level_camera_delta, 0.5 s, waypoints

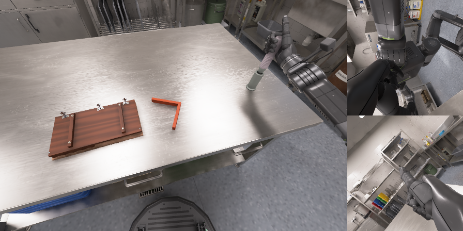R 334 258 556, -81 -5 59, 59 -15 80, 0, tips 65 95 80, 22 34 65, 5 31 59, -11 28 54, -27 36 69. L -309 199 51, 78 57 26, -32 0 95, 39, tips 15 -10 116, 15 -84 116, 6 -43 74, -10 -41 66, -22 -39 59. Base. Camera 490, 1 81 58, 100 -1 0

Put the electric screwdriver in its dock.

R499506499500500499500t499501500i500501497m500504497r500503495l500501496 L500500500500500500499t499500500i500500500m500500500r500500500l501500500 B500500500
